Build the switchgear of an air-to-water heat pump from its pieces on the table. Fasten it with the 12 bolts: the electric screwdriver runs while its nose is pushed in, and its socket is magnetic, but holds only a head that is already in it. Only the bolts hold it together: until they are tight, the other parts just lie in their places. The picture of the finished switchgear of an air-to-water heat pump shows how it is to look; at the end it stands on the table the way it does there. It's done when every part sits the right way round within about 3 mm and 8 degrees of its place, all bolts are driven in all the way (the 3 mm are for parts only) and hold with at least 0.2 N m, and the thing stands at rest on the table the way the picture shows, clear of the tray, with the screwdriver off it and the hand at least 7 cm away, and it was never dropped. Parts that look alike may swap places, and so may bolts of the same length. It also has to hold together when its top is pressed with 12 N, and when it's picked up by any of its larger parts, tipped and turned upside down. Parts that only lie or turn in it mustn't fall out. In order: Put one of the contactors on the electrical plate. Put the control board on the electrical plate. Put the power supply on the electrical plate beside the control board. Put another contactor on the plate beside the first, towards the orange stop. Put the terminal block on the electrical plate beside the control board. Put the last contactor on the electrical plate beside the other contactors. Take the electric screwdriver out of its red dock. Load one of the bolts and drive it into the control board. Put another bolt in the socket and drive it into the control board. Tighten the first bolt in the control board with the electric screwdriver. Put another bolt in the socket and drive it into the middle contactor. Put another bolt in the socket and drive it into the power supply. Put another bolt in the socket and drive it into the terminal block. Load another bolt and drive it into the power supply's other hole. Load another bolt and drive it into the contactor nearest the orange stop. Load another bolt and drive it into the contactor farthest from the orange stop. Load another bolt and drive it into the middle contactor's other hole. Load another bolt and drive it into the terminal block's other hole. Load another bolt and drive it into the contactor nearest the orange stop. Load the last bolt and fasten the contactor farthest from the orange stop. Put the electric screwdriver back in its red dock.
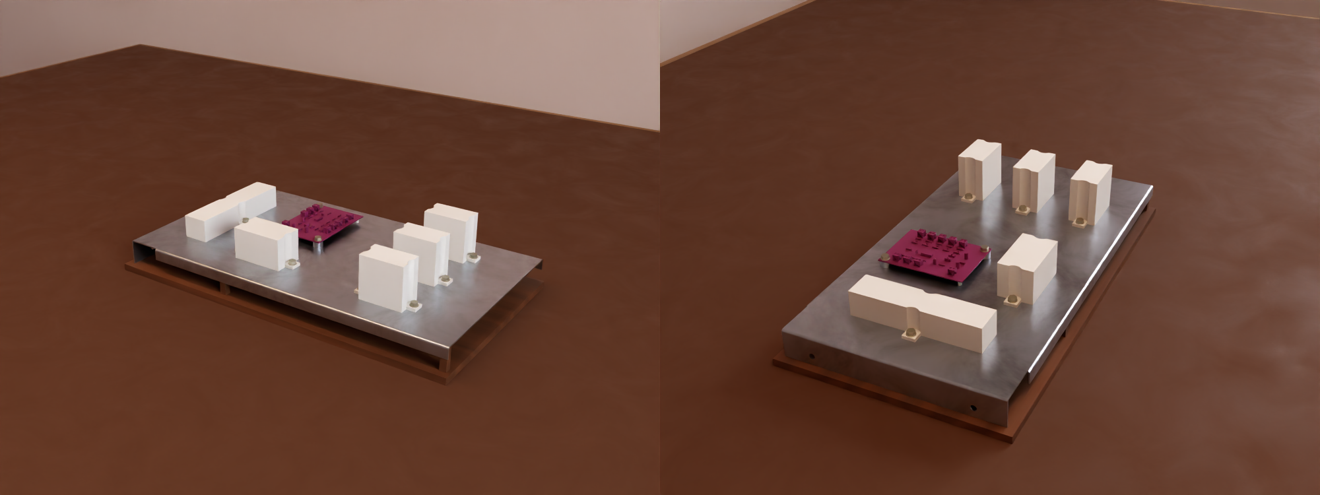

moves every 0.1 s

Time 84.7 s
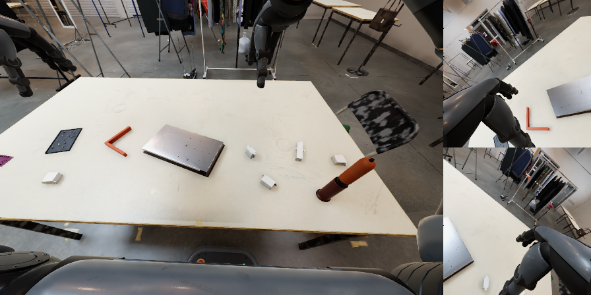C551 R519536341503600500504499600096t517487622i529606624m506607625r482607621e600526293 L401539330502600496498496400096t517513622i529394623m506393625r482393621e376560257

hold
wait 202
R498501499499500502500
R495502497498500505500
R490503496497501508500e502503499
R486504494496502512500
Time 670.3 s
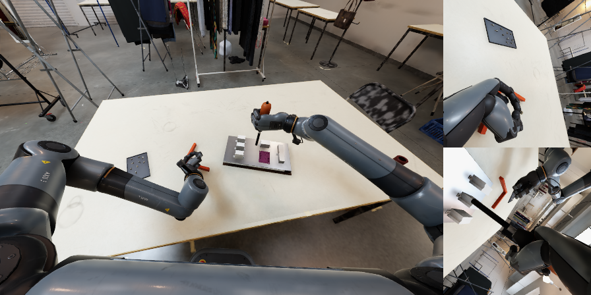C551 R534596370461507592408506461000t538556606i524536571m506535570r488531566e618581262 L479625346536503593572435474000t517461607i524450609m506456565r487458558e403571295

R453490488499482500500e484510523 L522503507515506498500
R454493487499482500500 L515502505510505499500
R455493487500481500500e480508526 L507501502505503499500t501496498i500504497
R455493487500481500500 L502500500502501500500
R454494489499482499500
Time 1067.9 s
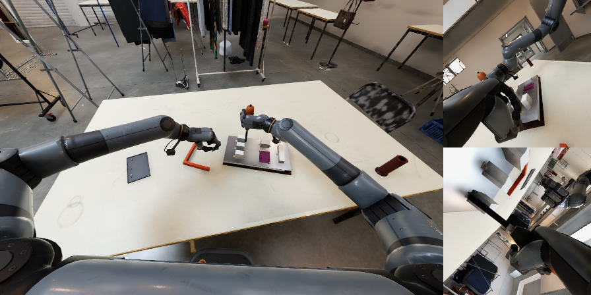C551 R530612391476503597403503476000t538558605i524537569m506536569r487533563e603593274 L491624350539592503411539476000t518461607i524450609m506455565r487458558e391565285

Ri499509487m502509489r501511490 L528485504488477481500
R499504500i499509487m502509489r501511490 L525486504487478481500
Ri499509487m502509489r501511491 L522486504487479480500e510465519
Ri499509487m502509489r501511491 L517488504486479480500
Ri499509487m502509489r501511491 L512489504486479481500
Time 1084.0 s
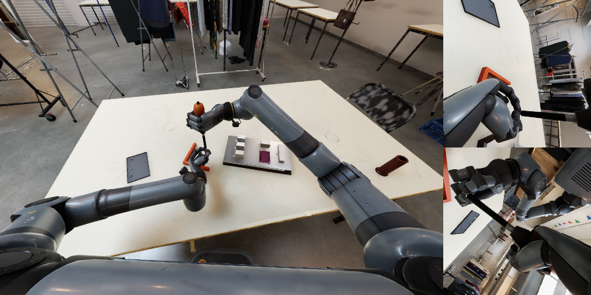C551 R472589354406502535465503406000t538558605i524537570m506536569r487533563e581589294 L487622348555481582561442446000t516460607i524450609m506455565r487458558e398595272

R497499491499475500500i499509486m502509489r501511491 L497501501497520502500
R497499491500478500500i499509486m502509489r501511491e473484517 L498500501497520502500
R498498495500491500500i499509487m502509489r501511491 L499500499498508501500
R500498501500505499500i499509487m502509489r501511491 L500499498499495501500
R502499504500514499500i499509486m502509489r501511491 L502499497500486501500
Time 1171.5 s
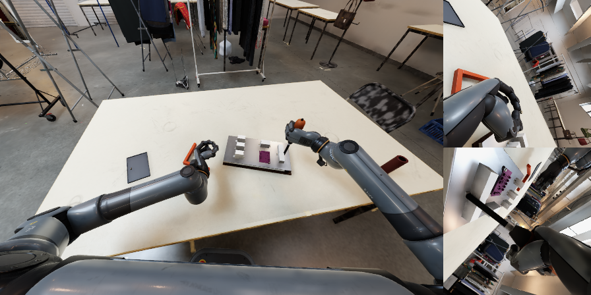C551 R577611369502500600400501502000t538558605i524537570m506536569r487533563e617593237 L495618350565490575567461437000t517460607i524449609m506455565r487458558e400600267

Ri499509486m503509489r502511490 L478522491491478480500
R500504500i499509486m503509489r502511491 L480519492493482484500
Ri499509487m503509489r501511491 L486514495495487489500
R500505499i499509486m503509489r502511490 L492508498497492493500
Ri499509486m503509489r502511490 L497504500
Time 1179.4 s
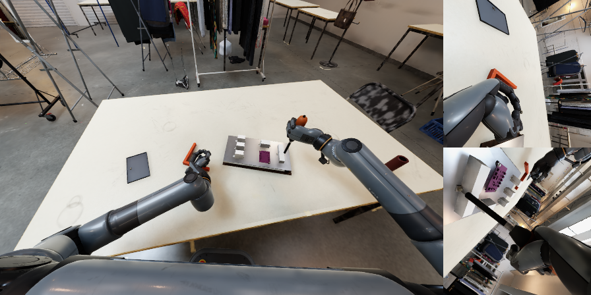C551 R577606368502500600400501502000t538558605i524537570m506536569r487533563e619590236 L487625348542487590568439459000t517460607i524449609m506455565r487458558e406609258

R499473500i499509486m503509489r502511491
R491470500499498500500i499509486m503509489r502511491e514472507
R473476496499492500500i499509486m503509489r502511491e507483510
R457485493500487500500i499509487m503509489r502511491e501496513
R450490492500485500500i499509487m503509489r502511491
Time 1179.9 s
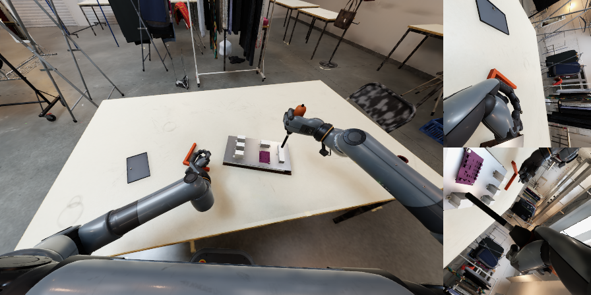C551 R566594367492500600400501492000t538558605i524537570m506536569r487533563e623581240 L487625348542487590568439459000t517460607i524449609m506455565r487458558e406609258

R449492493500484500500i499509486m503509489r502511491e494507519
R450493493499484500500i499509486m503509489r502511491
R451494493499484500500i499509486m503509489r502511491e491509523
R451494492499484500500i499509487m503509489r502511491e490509525
R451493492499484500500i499509487m503509489r502511491e489508527
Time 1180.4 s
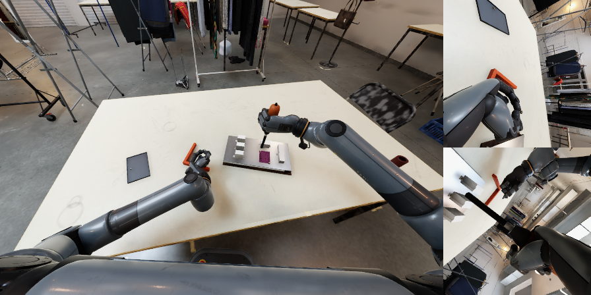C551 R539591363463500593407501463000t538558605i524537570m506536569r487533563e619586252 L487625348542487590568439460000t517460607i524449609m506455565r487458558e406609258

R450493493499483500500i499509486m503509489r502511491e486506530
R449493494499483500500i499509486m503509489r502511491
R450493494500484500500i499509486m503509489r502511491e481506532
R451495493499484500500i499509486m503509489r502511491
R451496493499484500500i499509487m503509489r502511491e477504533
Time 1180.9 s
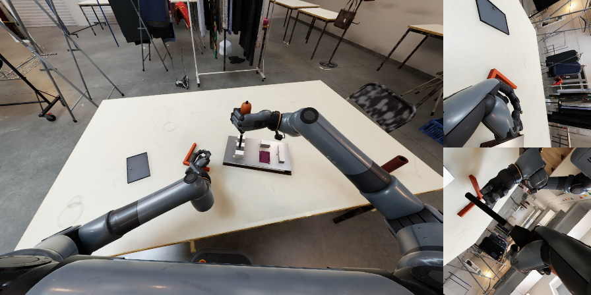C551 R511588360437499578422500437000t538558605i524537569m506536569r487533563e609591268 L487625348542487590568439460000t517460607i524449609m506455565r487458558e406609258

R449495494499484500500i499509487m503509489r502511491
R449494495499484499500i499509486m503509489r502511491
R449493495500484499500i499509486m503509489r502511491e467497535
R450493495500485500500i499509486m503509489r502511491
R455495494499486500500i499509486m503509489r502511491 L500500500
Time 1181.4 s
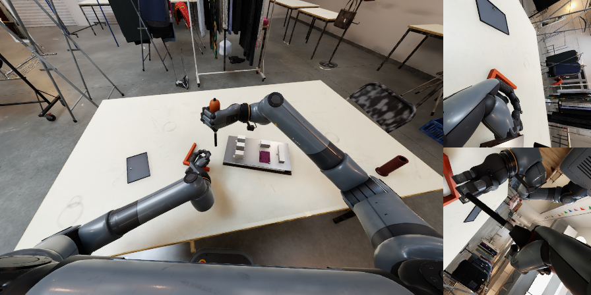C551 R483585357417499556444500417000t538558605i524537569m506536569r487533563e592591286 L487625348542487590568439460000t517460607i524449609m506455565r487458558e406609258

R465500495499489499500i499509487m503509489r502511491
R478505497500493499500i499509487m503509489r502511491
R490509499i499509486m503509489r502511491e492499505
R497509500i499509486m503509489r502511491
R500505500i499509486m503509489r502511491
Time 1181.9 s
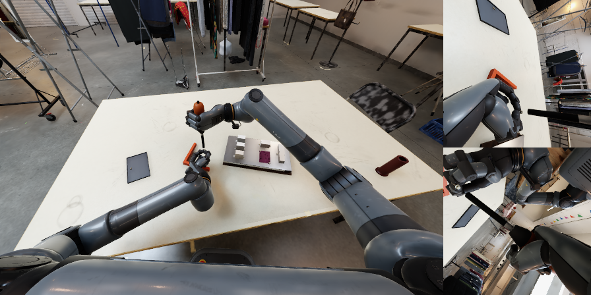C551 R472588356411499546454500411000t538558605i524537570m506536569r487533563e582591291 L487625348542487590568439459000t517460607i524449609m506455565r487458558e406609258

R501501499499500499500i499509487m503509489r502511491
Ri499509487m503509489r502511491
Ri499509486m503509489r502511491
R500499500500500499500i499509486m503509489r502511491
Ri499509486m503509489r502511491
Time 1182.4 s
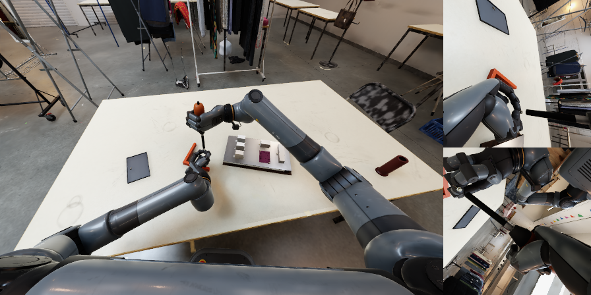C551 R472588356411500546454500411000t538558605i524537570m506536569r487533563e582591291 L487625348542487590568439459000t517460607i524449609m506455565r487458558e406609258

Ri499509486m503509489r502511491
Ri499509487m503509489r502511491
Ri499509487m503509489r502511491
Ri499509486m503509489r502511491
Ri499509486m503509489r502511491
Ri499509486m503509489r502511491
Ri499509487m503509489r502511491
Ri499509487m503509489r502511491
Ri499509486m503509489r502511491
Ri499509486m503509489r502511491
Ri499509486m503509489r502511491
Ri499509487m503509489r502511491
Ri499509487m503509489r502511491
Ri499509486m503509489r502511491
Ri499509486m503509489r502511491
Ri499509486m503509489r502511491
Ri499509487m503509489r502511491
Ri499509487m503509489r502511491
Ri499509486m503509489r502511491
Ri499509486m503509489r502511491
Ri499509486m503509489r502511491
Ri499509487m503510489r502511491
Ri499509487m503510489r502511491
Ri499509486m503509489r502511491
Ri499509486m503509489r502511491 L500499499501500500500
Ri499509486m503509489r502511491 L501497499502500499500
Ri499509486m503509489r502511491 L501495499503500499500
Ri499509487m503509489r502511491 L500494500503500499500
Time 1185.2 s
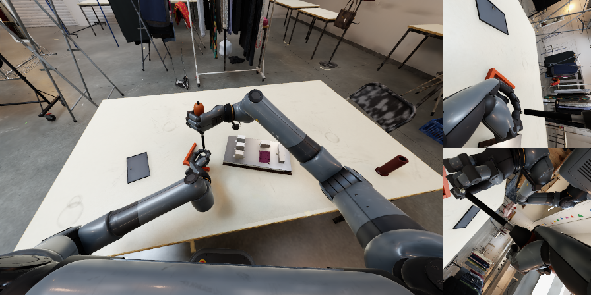C551 R472588356411500546454500411000t538558605i524537570m506536569r487533563e582591291 L487624348542484589568440458000t517460607i524449609m506455565r487458558e406609257

Ri499509487m503509489r502511491 L500494500502500499500
Ri499509486m503509489r502511491 L500495500
Ri499509486m503509489r502511491 L499497499
Ri499509486m503509489r502511491 L498498498e497497502
Ri499509486m503509489r502511491 L498498499
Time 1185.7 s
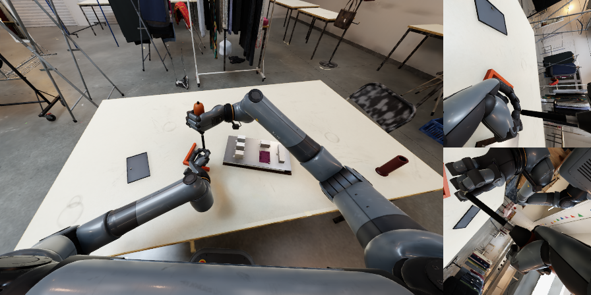C551 R472588356411500546454500411000t538558605i524537570m506536569r487533563e582591291 L486622348541482589567440457000t517460607i524449609m506455565r487458558e405609258

Ri499509487m503509489r502511491 L498498501
Ri499509487m503509489r502511491 L499499502
Ri499509486m503509489r502511491 L500499503
Ri499509486m503509489r502511491 L501499503
Ri499509486m503509489r502511491 L503499501
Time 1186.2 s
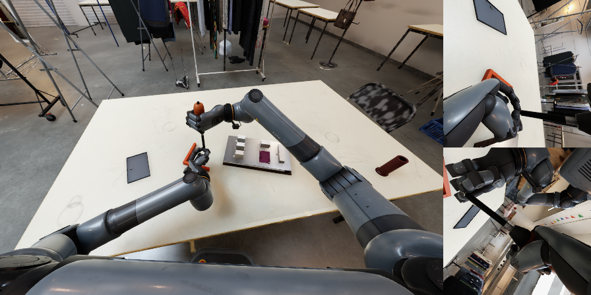C551 R472588356411499546454501411000t538558605i524537570m506536569r487533563e582591291 L486622349541482589567440457000t517460607i524449608m506455565r487458558e405608258

Ri499509486m503509489r502511491 L503499500
Ri499509487m503509489r502511491 L502499498
Ri499509487m503509489r502511491 L501499497500502500500
Ri499509487m503509489r502511491 L500500498500506500500
R498499498500496500500i499509487m503509489r502511491 L499500500500510500500
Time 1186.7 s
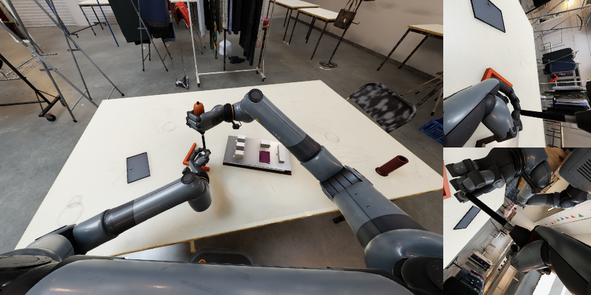C551 R472588356411500545455501411000t538558605i524537570m506536569r487533563e582591292 L487622348546482587565440453000t517460607i524449609m506455565r487458558e404607258

R495500495500486500500i499509486m503509489r502511491 L498499501499513501500
R494499492499477500500i499509486m503509489r502511491 L497499501498517501500
R495499491499474500500i499509487m503509489r502511491 L497498501498522501500
R496499493500481500500i499509487m503509489r502511491 L498498500498518502500
R498499497500494500500i499509487m503509489r502511491 L499498499498506502500
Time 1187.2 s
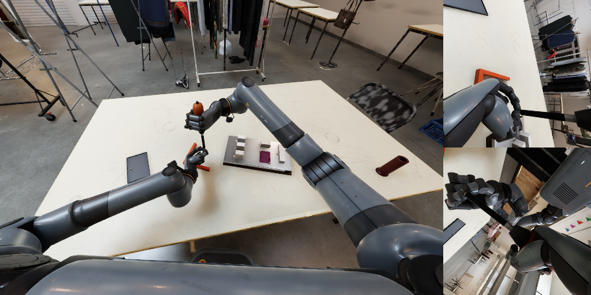C551 R470588352401501513487500401000t538558605i524537570m506536569r487533563e570586299 L486622347570486570550440438000t517460607i524449609m506455565r487458558e391594259

R501499502500507500500i499509487m503509489r502511490e510503495 L502499498499493501500
R504499505500516500500i499509487m503509489r502511490 L503499498500485501500
R504499507500520500500i499509487m503509489r502511490 L503499498500480501500e527529501
R504500508501522501500i499509486m503509489r502511491 L502500498500477500500
R505500508501523500500i499509486m503509489r502511491e528509482 L502500499500476500500
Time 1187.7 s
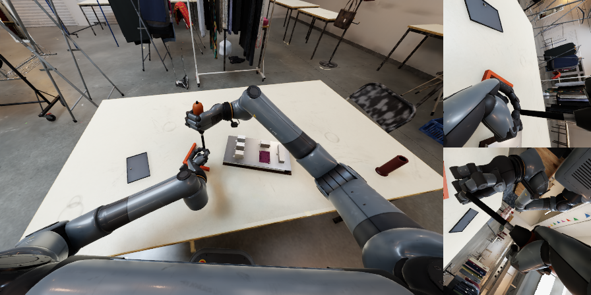C551 R472588356410501544456501410000t538558605i524537569m506536569r487533563e579591293 L486622348545487588567440457000t517460607i524449609m506455565r487458558e401604259

R506501507500524500500i499509487m503509489r502511491 L503499498500476500500
R508500506500524501500i499509487m503509489r502511491e528498486 L504499498500475500500
R509501505501525500500i499509487m503509489r502511491 L503499499500474500500
R507500503501519500500i499509486m503509489r502511491 L502499500500480500500
R503500500501505501500i499509486m503509489r502511491 L501498500500494499500e512503504
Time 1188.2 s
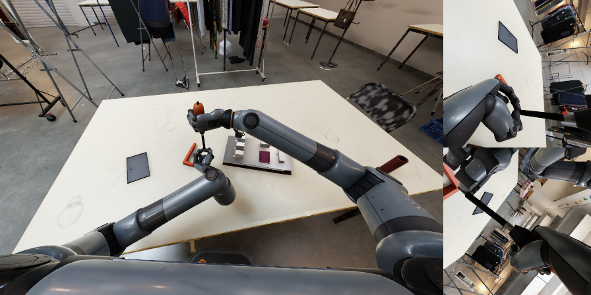C551 R475588359433501574426501433000t538558605i524537570m506536569r487533563e593587288 L487621349509487599578440485000t517460607i524449609m506455565r487458558e422616261

R497500497500492500500i499509486m503509489r502511491e491510499 L499498500500507499500
R493501495499483500500i499509486m503509489r502511491 L496499500500516500500
R492501493500478500500i499509486m503509489r502511491e476510507 L496499500500521500500
R493500492500477500500i499509486m503509489r502511491 L497498500500523500500
R495499493500477500500i499509486m503509489r502511491 L498498500500524500500e458471498
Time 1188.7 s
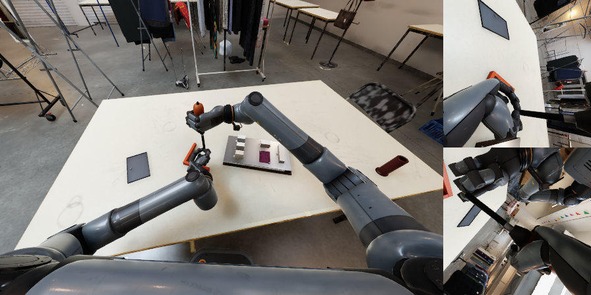C551 R472588356412500547453501412000t538558605i524537569m506536569r487533563e584591291 L487621348540487591569439461000t517460607i524449608m506455565r487458558e408610259

R496500493499478500500i499509486m503509489r502511491 L498499500500523500500
R496499494499482501500i499509487m503509489r502511491 L499499501500518500500
Ri499509487m503509489r502511491 L499499500500509500500
R500499499500498500500i499509487m503509489r502511491 L500499499500503500500
R501499499i499509487m503509489r502511491
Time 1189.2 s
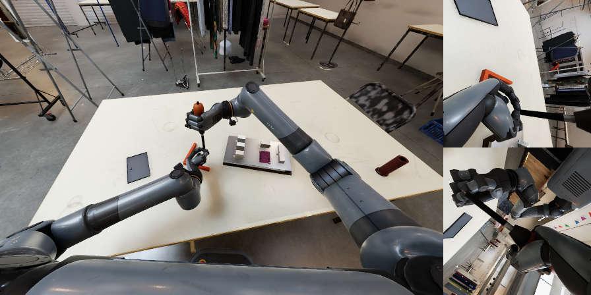C551 R471588354404500528472500404000t538558605i524537570m506536569r487533563e576589296 L486621347558487580559439447000t517460607i524449608m506455565r487458558e396600259

Ri499509487m503509489r502511491
Ri499509487m503509489r502511491
Ri499509487m503509489r502511491 Li500505497
Ri499509487m503509489r502511491
Ri499509487m503509489r502511491 Lt501499500i500503498m500500501
Ri499509487m503509489r502511491 L500500500m500501502r500500501
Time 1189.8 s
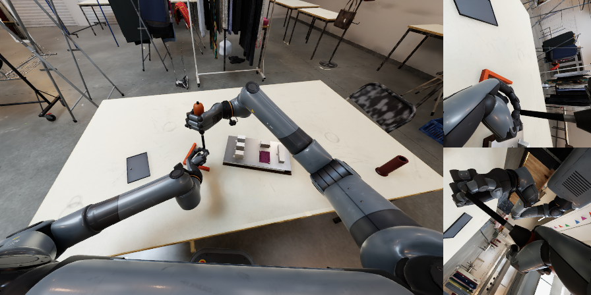C551 R471588354404500529471500404000t538558605i524537570m506536569r487533563e576589296 L486622347558487580559439447000t517460607i524449608m506455565r487458558e396600259

Ri499509487m503509489r502511491 L500502500500497500500
Ri499509486m503509489r502511491 L501504500500493500500t501500500i500502499m500500502r500501502
Ri499509486m503509489r502511491 L502506499500490500500m500500502r500501502
Ri499509487m503509489r502511490 L502508500500487500500m500500502
Ri499509487m503509489r502511490 L501508500500486500500m500500502r500500502e525519501
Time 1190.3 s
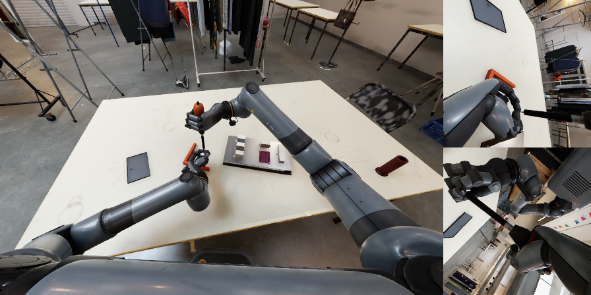C551 R471588354404500529471500404000t538558605i524537570m506536569r487533563e576589295 L487624348544487589567439458000t517460607i524450608m506456569r487459561e403607258

Ri499509487m503509489r502511491 L501507499500486500500t500499499
Ri499509487m503509489r502511491 L501504499500490500500m500500501
Ri499509487m503509489r502511491 L500497500500505500500
Ri499509486m503509489r502511491 Lt500499500m500500501
Ri499509486m503509489r502511491
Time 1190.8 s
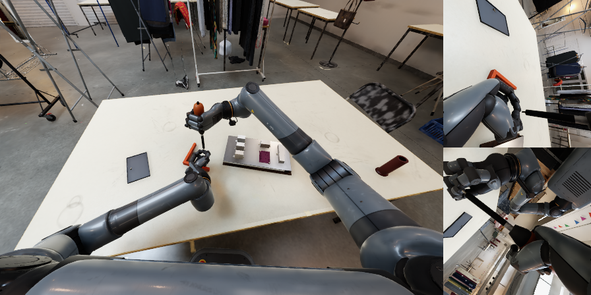C551 R471588354404499529471500404000t538558605i524537569m506536569r487533563e576589295 L487625348541487590569439460000t517460607i524450608m506456570r487459562e406609258

Ri499509487m503509489r502511491
Ri499509487m503509489r502511491
Ri499509487m503509489r502511491
Ri499509487m503509489r502511491 L500501499500498500500
Ri499509487m503509488r502511491 L500502498500494500500r500500501
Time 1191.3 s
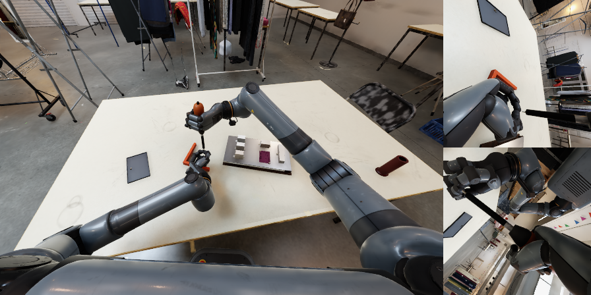C551 R471588354404499529471500404000t538558605i524537570m506536569r487533563e576589295 L487625348539487591570439462000t517460607i524450608m506456570r487459562e407609258

Ri499509487m503509488r502511491 L501502498500493500500
Ri499509487m503509489r502511491 L501502499
Ri499509487m503509489r502511491
Ri499509487m503509489r502511491
Ri499509487m503509489r502511491
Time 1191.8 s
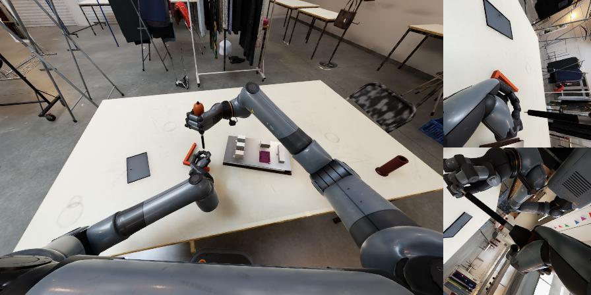C551 R471588354404499529471500404000t538558605i524537570m506536569r487533563e576589295 L487626348534487593571439465000t517460607i524450608m506456570r487459563e410611258

Ri499509487m503509489r502511491
Ri499509486m503509489r502511491
Ri499509486m503509489r502511491
Ri499509487m503509489r502511491
Ri499509487m503509489r502511491
Ri499509487m503509489r502511491
